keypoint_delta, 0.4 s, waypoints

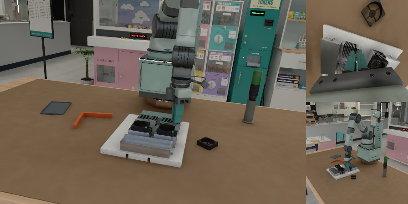R 110 346 828, 0 100 0, 28 0 -96, 10. Camera 428, 2 33 94, 100 -7 0

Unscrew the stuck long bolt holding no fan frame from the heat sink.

R500500500506501491494501509
